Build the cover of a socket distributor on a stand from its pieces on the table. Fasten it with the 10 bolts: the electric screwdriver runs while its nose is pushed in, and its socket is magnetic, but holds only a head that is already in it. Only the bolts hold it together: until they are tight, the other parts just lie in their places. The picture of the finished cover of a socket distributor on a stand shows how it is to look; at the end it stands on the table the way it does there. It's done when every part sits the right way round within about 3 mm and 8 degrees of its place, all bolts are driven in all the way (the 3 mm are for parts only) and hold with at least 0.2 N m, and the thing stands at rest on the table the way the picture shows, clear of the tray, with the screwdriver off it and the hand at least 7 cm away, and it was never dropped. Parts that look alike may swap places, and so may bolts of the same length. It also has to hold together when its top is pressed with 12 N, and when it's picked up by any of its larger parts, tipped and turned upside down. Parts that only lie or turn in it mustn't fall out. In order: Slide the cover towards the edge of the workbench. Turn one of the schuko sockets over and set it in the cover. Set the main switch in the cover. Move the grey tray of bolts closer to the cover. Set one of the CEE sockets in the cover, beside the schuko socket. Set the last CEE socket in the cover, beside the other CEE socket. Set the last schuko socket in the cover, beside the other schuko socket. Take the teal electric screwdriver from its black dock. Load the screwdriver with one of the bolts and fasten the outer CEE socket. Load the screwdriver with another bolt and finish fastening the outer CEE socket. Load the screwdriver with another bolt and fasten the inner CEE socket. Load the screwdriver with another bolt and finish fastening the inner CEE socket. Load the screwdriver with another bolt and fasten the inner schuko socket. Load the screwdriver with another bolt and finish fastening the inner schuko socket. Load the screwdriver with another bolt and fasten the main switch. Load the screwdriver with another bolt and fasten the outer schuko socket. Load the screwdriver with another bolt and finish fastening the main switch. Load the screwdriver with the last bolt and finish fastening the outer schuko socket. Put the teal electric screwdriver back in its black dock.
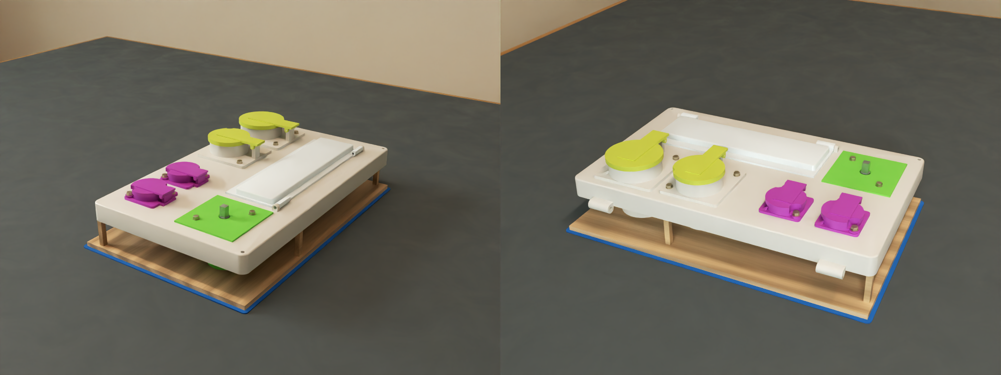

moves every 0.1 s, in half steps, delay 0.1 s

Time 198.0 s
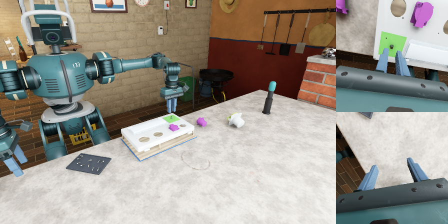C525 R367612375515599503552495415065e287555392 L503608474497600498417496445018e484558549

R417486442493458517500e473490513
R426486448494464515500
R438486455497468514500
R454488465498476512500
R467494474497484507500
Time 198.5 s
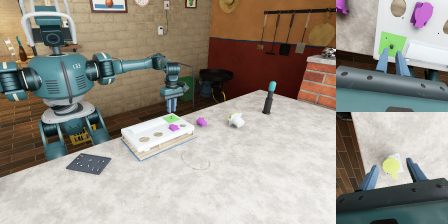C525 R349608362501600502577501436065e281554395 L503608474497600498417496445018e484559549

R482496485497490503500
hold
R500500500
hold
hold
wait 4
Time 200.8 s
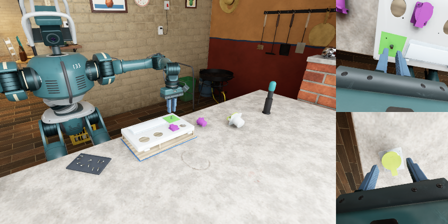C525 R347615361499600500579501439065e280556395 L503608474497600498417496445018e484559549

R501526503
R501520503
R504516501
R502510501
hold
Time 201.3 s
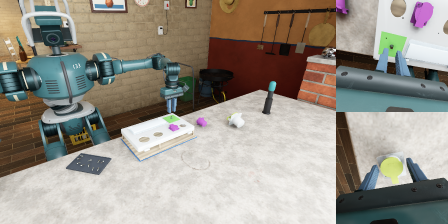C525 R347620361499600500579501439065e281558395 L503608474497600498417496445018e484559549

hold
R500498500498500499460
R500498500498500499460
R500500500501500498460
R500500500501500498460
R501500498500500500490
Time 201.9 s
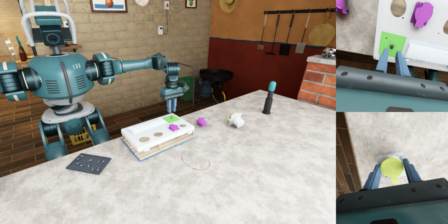C525 R347620361500600500579500439049e280558395 L503608474497600498417496445018e484559549

R501500498500500500490
R500500500500500500490
hold
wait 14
R500492500
R500480500
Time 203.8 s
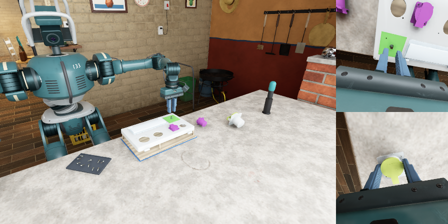C525 R347620361500600500579500439049e280558395 L503608474497600498417496445018e484559549

R502460501500504500500
R504440500500512500500
R515440499501530498500
R525458501501552496500e515480495
R530472499500564496500
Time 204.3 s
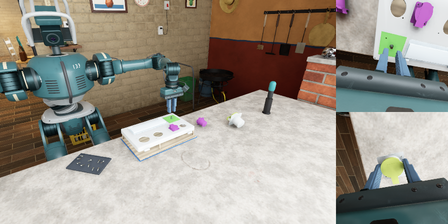C525 R349607361501600500567499426049e282553394 L503608474497600498417496445018e484559549

R534480500500566496500
R534484500500566494500
R533482498498566493500
R531482497498566493500
R533484498500566494500e521484495
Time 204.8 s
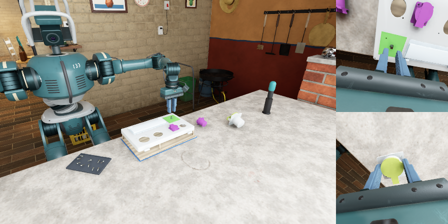C525 R358602361506600497510497401049e287551393 L503608474497600498417496445018e484558549

R533484498500566496500
R532482500500566496500
R530484499500566494500
R531484497498566493500
R529484496500562496500
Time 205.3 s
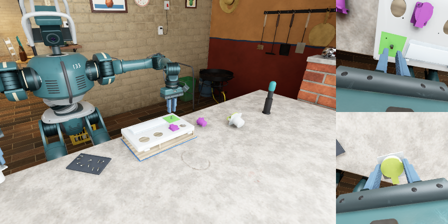C525 R367597360509599492448498415049e293547391 L503608474497600498417496445018e484559549

R526486499500552496500
R519490501500540496500
R513492501499530497500e511488500
R506496500501518498500
hold
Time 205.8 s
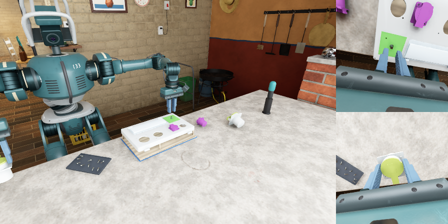C525 R373594360508599488418500442049e298545391 L503608474497600498417496445018e484559549

hold
hold
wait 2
B500501500
B500503500
B500506500
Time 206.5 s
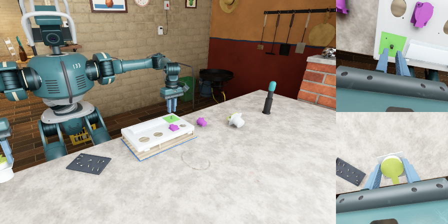C525 R373594360509599489418501443049e298545391 L503608475497600498417496445018e484559549

B500509500
B500511500
B500513500
B500516500
B500518500
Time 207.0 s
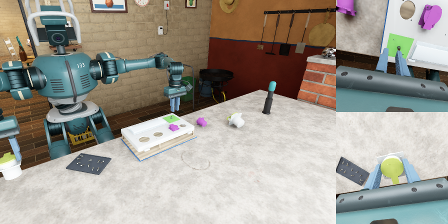C525 R379594364509599489418501443049e303545395 L509608478497600498417497445018e490559553

R502498501 B500520500
B500522500
B500524500
B500526500
B500528500
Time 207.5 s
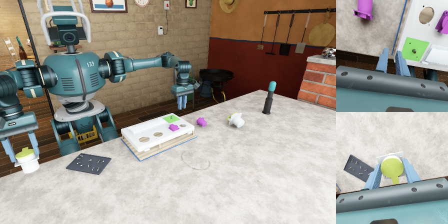C525 R390594371509599489418501443049e314545402 L519608486497600498417496445018e500559560

B500530500
B500532500
B500533500
B500534500
B500535500
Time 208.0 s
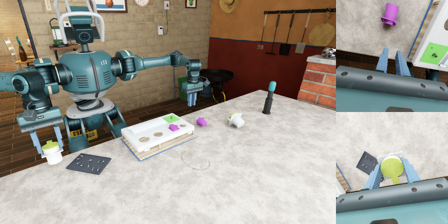C525 R404594382509599489418501443049e329545412 L534608496497600498417496445018e515559571

B500536500
B500537500
B500538500
B500538501
B500538501
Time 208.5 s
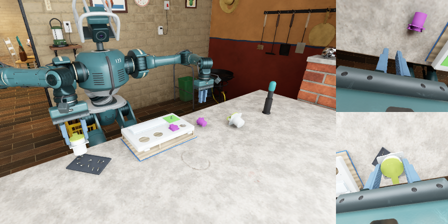C525 R422594393509599489418501443049e346545424 L551608508497600498417496445018e532559582

B500539500
B500539500
B500539500
B500539500
B500538500
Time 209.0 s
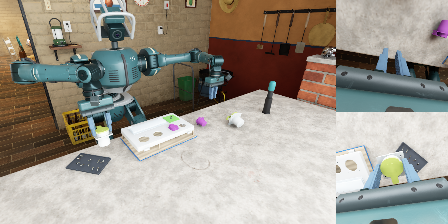C525 R440594406509599489418501443049e364545436 L569608520497600498417496444018e550559595

B500538500
B500537500
B500536500
B501535500
B501534500
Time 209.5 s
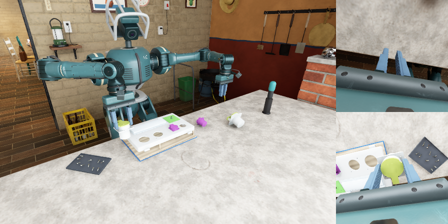C525 R457594417509599489418501443049e381545448 L586608532497600498417496444018e567559606

B500532500
B499531500
B500529500
B500527500
B500526500
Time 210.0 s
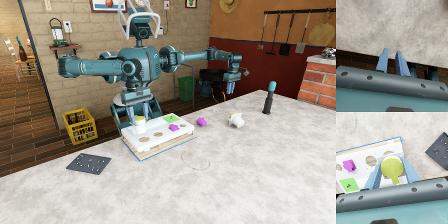C525 R471594427509599489418501443049e395545457 L600608541497600498417496444018e581559616

B500524500
B500522500
B500519500
B500517500
B500515500
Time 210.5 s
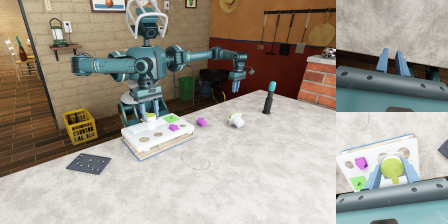C525 R480594434509599489418501443049e405545464 L610608548497600498417496444018e591559623

B500513500
B500510500
B500507500
B500505500
hold
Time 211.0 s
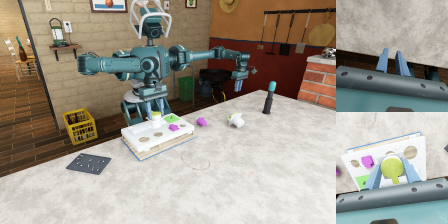C525 R485594437509599489418501443049e409545467 L614608551497600498417496444018e595559626

hold
hold
hold
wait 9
R500502500
R504510501
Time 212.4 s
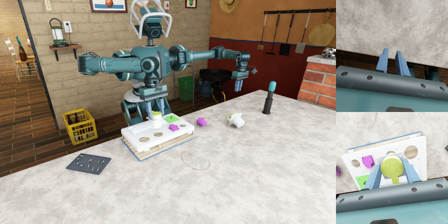C525 R485594437509599489418501443049e409545467 L614608551497600498417496444018e595559626

R507520503
R511528504
R515532506
R513528505
R509520504
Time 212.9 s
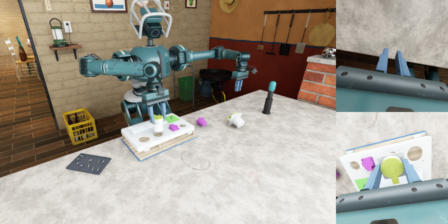C525 R487601438509599489418501443049e411548466 L614608551497600498417496444018e595559626

hold
R502502501
R500500500
R500500500499500502500
hold
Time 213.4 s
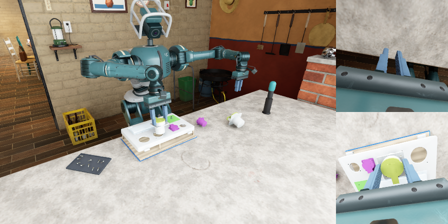C525 R488603438508599488418500443049e412548466 L614608551497600498417496444018e595559626

hold
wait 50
R498500499
R492502499
R490504498500502500500
R490504498
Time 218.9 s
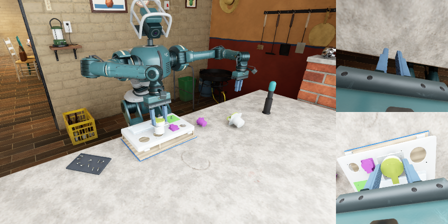C525 R487603438508599488418500443049e411548466 L614608551497600498417496444018e595559626

R494506500
R498510499
R499510502
R497506503
R497504503503500503500
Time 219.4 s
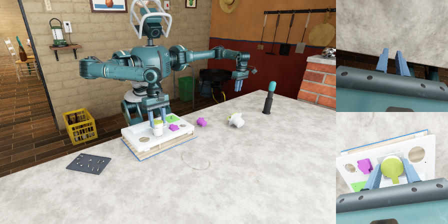C525 R486605438508599488417500444049e410549466 L614608551497600498417496444018e595559626

R502508501507500505500
R503508499509500505500
R503506499510500506500
R503508497510500506500
R503508497510500508500
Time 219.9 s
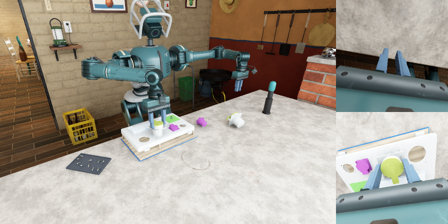C525 R486607437503600495417500444049e415550465 L614608551497600498417496444018e595559626

R503506497508500507500
R503508499
R500510500502500501500
R500510500
R500510500
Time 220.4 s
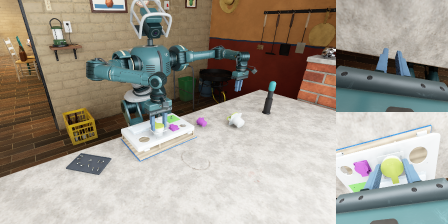C525 R487610437499600500417499444049e418551464 L614608551497600498417496444018e595559626

R500510500
R500510500
R500510500
R500510500
R500510500
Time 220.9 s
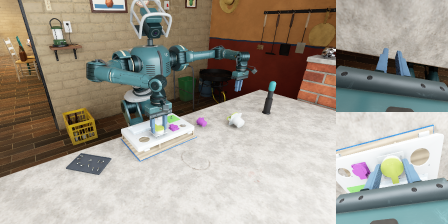C525 R487613437499600500417499444049e418552464 L614608551497600498417496444018e595559626

R500510500
R500510500
R500510500
R500508500
hold
